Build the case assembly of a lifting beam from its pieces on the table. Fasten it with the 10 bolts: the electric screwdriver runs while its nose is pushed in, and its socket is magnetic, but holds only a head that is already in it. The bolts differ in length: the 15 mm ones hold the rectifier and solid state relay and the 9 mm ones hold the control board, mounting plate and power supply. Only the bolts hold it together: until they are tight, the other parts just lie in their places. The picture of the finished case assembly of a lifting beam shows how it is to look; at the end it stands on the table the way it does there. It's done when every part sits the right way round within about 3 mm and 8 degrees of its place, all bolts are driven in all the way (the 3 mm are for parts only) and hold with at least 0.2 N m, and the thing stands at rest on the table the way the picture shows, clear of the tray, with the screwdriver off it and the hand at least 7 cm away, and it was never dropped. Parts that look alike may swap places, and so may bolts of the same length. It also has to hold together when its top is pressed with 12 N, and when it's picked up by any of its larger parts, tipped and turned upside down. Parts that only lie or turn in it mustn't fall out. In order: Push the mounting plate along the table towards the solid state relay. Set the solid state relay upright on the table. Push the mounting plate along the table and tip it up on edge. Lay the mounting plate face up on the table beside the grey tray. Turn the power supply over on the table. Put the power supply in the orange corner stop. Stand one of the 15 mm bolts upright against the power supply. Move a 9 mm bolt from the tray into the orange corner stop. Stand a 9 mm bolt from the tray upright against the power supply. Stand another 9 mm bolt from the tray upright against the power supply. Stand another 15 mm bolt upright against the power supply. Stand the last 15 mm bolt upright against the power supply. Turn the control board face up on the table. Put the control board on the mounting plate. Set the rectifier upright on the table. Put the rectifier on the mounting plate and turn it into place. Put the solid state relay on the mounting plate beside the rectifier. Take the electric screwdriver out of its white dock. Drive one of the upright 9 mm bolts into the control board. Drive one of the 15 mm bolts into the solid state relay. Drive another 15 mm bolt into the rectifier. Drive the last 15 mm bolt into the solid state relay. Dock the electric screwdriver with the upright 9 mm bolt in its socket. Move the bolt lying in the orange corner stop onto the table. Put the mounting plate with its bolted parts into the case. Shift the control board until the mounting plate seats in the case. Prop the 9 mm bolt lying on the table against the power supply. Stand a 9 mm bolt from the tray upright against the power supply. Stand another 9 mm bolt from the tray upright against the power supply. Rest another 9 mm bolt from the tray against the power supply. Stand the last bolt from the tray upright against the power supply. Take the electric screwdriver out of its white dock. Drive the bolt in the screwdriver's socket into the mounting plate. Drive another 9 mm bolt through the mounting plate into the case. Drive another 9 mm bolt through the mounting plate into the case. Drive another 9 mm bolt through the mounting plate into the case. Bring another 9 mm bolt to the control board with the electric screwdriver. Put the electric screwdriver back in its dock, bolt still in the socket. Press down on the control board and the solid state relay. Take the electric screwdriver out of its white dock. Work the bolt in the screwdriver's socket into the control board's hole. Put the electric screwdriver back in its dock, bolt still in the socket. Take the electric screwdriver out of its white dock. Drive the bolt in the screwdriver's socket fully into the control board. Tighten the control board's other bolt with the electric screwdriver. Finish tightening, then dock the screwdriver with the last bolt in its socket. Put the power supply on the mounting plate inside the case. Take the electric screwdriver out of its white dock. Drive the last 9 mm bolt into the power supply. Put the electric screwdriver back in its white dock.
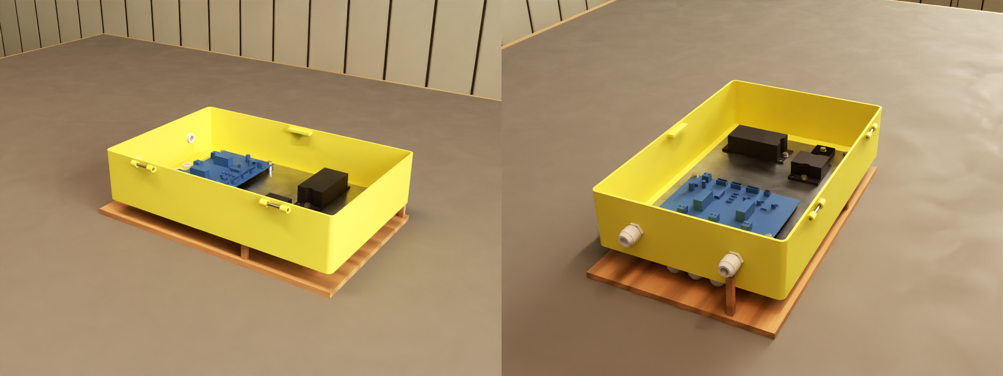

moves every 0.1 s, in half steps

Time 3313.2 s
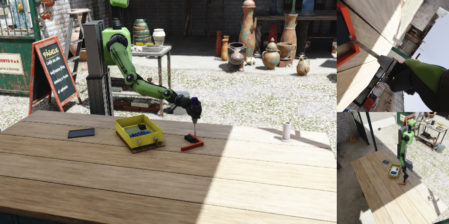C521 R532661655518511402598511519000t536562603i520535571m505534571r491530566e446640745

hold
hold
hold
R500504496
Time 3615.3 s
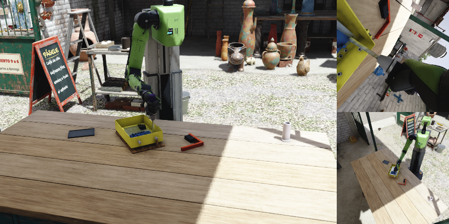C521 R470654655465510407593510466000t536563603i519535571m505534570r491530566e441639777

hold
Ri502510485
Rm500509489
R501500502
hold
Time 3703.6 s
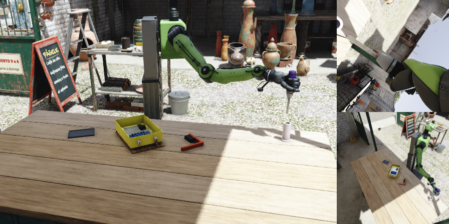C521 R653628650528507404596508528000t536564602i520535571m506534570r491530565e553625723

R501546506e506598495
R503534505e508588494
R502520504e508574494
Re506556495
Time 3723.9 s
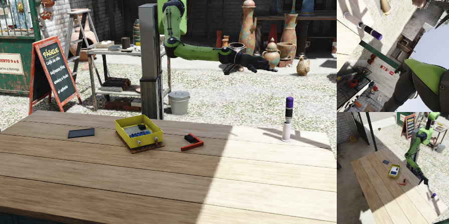C521 R604602639534511407593511535072t515488623i515606624m506543574r490540566e501583707

R462498462504508505500 B500500422
R470498474502506504500 B500500420
R481498487501504502500 B500500422
R494500496 B500500425
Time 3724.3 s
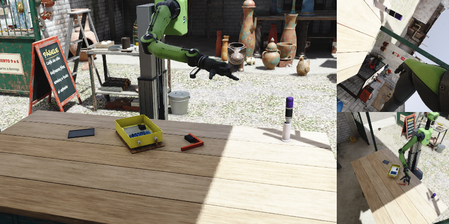C521 R552602614508514401599512510072t515488623i515606624m506543574r490540566e471578707

R510500506500500500500 B500500432
R525498515497496499500 B500500441
R543498520496492497500 B500500451
R556500524494492496500 B500500463
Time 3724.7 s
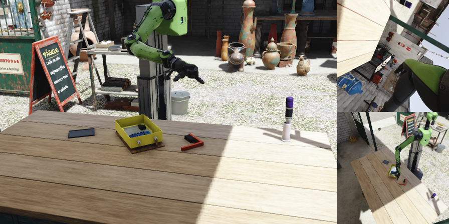C521 R518602609493513401599511495072t515488623i515606624m506543574r490540566e452581714

R568500527494490496500 B500500477
R578500529492490497500
R580502529492490497500
R568502523494494496500
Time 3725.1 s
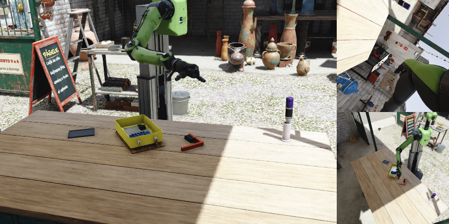C521 R521602613495508400600509496072t515488623i515606624m506543574r490540566e454589718

R542502513496496497500
R519500507
hold
hold
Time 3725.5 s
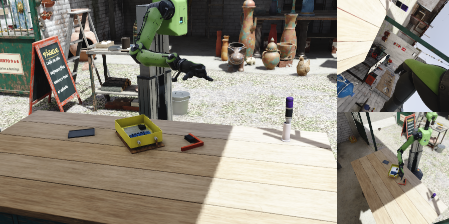C521 R530603616498506400600507498072t515488623i515606624m506543574r490540566e458593719

hold
hold
hold
hold
hold
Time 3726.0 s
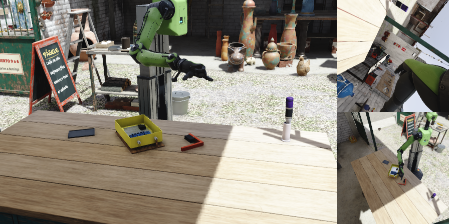C521 R530603616498506400600507498072t515488623i515606624m506543574r490540566e458593719

hold
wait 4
R501502502t500508501i500497501
R494516507507500497500t500516502i500489502
R489534514514502493500t500516501i500489502
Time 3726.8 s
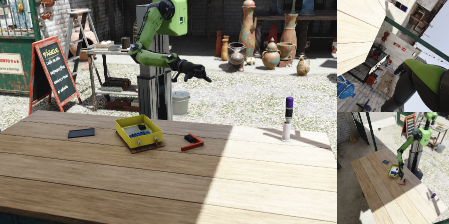C521 R529605617498509400600506498057t515499625i515598626m506543574r490540566e458593719

R479552521522504490500t500512500i500487500
R473566528526504485500t500511500i500489500
R467574533532506483500t499514500i499490500
R462576538533508482500t500514500i500488500
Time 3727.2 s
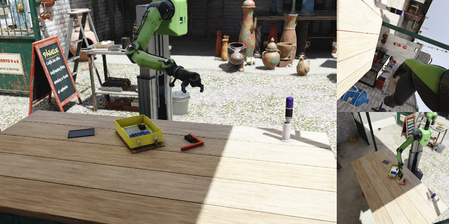C521 R523619623496529404600496495034t515515625i515584626m506543574r490540566e452593722

R462574540534508484500t500511500i500489500
R461572543533510485500t500509500i500489500
R459570544533512485500t500508500i500488500
R458570546534512484500t500510500i500487500
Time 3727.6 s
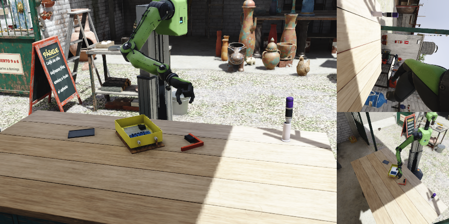C521 R515635632494552415598488486015t515526625i515570626m506543574r490540566e445592725

R457568549534514484500t500511500i500486500
R456562547533514485500t500504499i500494499
R454558548531516485500t502517495i503482494m500500498r500501498
R453556551532518487500t504530487i506471486m501500497r500500497
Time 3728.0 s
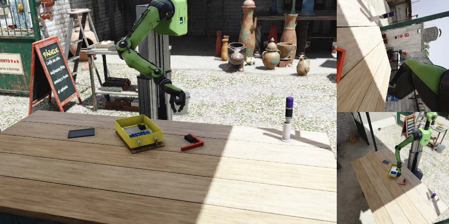C521 R506649642492571430594482472000t516540622i517552623m506543573r490540565e439589728

R455554554532518487500t505537481i508466480m500500497r500500497
R455552554531518485500t504531482i506472482m500500497r500500497
R452548554532520487500t504529484i506473484m500500497r500500497
R450544554530522488500t504526486i505476486m500500497r500500497
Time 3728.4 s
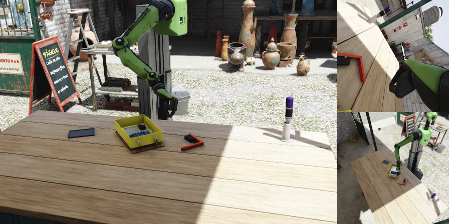C521 R496660653491585448587482455000t515543622i517551623m506543569r490540561e433586730

R451542556530524488500t504522489i504478489m500500497r500500497
R450542557530524488500t501494503i499506503m500500505r500500504
R450538557528524489500r500500506
R449534555526526490500t500495502
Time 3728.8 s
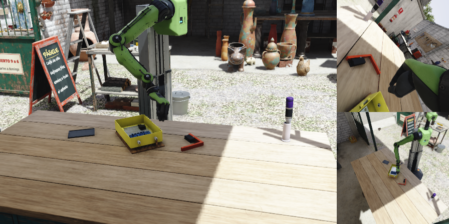C521 R486669666491595469577486437000t515538624i516556625m506543573r490540565e427582732

R449532555527526492500
R449530555527528492500m500500501
R450526557525528493500
R449522555525528493500
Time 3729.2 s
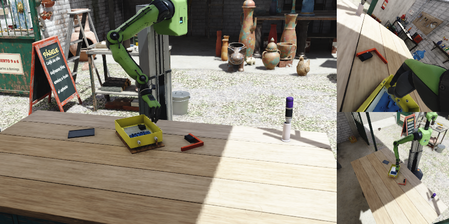C521 R475676678493599488562495422000t515537624i516557626m506543574r490540566e423577734

R451520552522528494500
R456518547520526495500
R462514542516522497500
R470510534514518498500
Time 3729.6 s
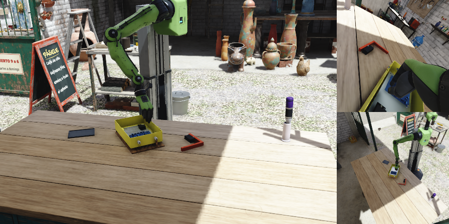C521 R467679687495600503547504412000t515537624i516557626m506543574r490540566e420573735

R481510520507512497500
R491512509
R495514504
R499514503497500499500
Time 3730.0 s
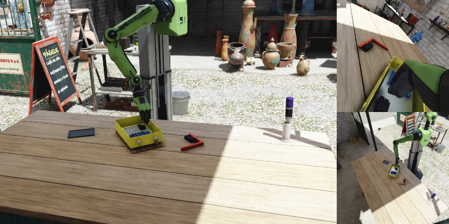C521 R465682689497600504544505410000t515537624i516557626m506543574r490540566e419574737

hold
hold
hold
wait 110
R500504500
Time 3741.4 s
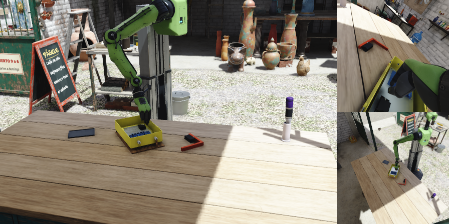C521 R465683689497600504544504410000t515537624i516557626m506543574r490540566e419576739

R499514498497500499500
R498522496496500497500
R499528498496500497500
R500528500496500497500
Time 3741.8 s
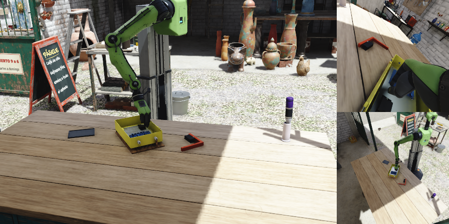C521 R464687689499600501544501410000t515537624i516557626m506543574r490540566e420582743

R500524500497500499500
R502518499497500499500
R502514499
R500512500
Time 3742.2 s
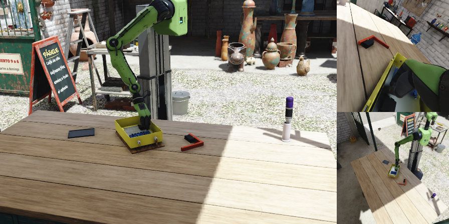C521 R465691689500600499544500410000t515537624i516557626m506543574r490540566e421587746

R500508500498500501500
R502506499
hold
hold
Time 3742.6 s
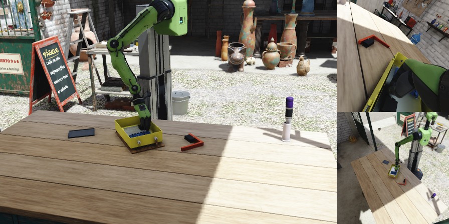C521 R465692688499600499544499410000t515537624i516557626m506543574r490540566e422589747

hold
hold
hold
hold
hold
hold
hold
hold
hold
Rt500496500i499503500
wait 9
Ri500501500
hold
hold
hold
hold
Ri500502500
hold
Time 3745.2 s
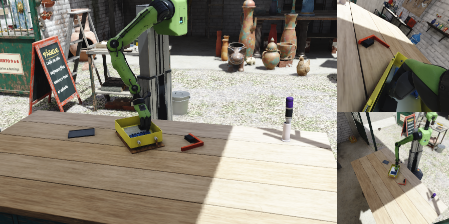C521 R465692689499600499544499410003t515533624i516560625m506543574r490540566e422589747

Rt500498500i499504500
Ri499504500
Ri499505500
hold
hold
R500500500i499505501
Ri499505502
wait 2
Ri499505501
hold
Ri499506501
hold
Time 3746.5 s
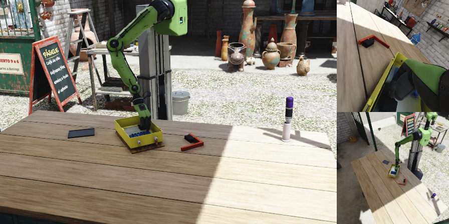C521 R465692689499600499544499410005t515532624i515561625m506543574r490540566e422589747

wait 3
Ri498507501
hold
Ri498507502
hold
Ri498508502
hold
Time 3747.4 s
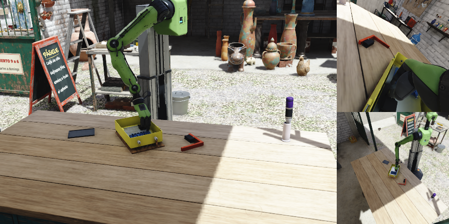C521 R465692689499600499544499410005t515532624i515561626m506543574r490540566e422589747

hold
hold
hold
hold
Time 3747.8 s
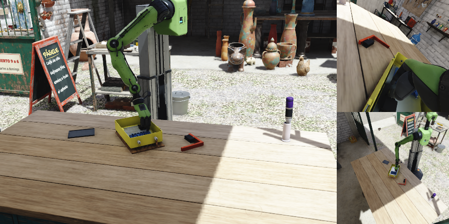C521 R465692689499600499544499410006t515532624i515561626m506543574r490540566e422589747

hold
Ri498509500
hold
hold
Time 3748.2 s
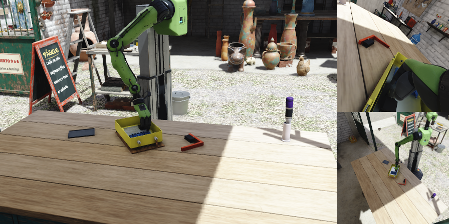C521 R465692689499600499544499410006t515532624i515562625m506543574r490540566e422589747

hold
hold
Ri498508502
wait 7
Ri498508502
hold
hold
hold
hold
hold
hold
Ri498509501
hold
hold
hold
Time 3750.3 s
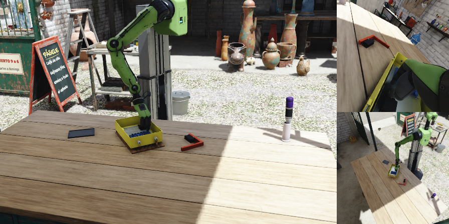C521 R465692689499600499544499410006t515532624i515562625m506543574r490540566e422589747

hold
hold
Ri498510501
hold
hold
hold
hold
Ri498509502
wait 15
Rt500501500i499504501
Rt501505499i501496499m500500499
Rt501512497i502488497m500500497r500500498
Rt502518494i503482493r500500497
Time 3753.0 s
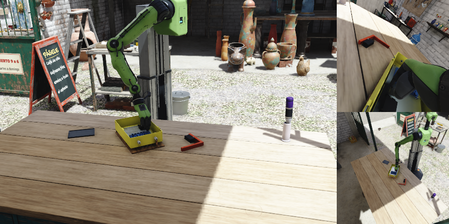C521 R465692688499600499544499410000t516540622i517554624m506543572r490540565e422589747

Rt499496501i499503501m500500501r500500501
hold
hold
Rt500497501
Rt501498500i500502500
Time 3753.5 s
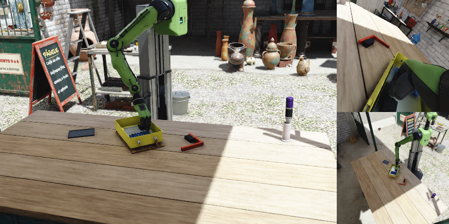C521 R465692689499600499544499410003t515533624i516560625m506543574r490540566e422589747

Rt500497500i499503500
Rt500497500i499504500
Ri500505500
Ri499505500
Ri499505501
Rt500498500
Rt500497501
Ri499505501
Ri499506501
hold
